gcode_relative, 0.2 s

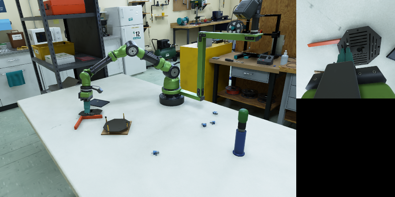R 521 -206 44, 17 7 -98, -63 -76 -16, 5. Camera 946 965 590, -56 -73 -38, -77 63 -6

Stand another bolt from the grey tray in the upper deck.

G91 G1 X0.7 Y-0.5 Z-0.8 A0.0 B0.0 C0.0 S4.7
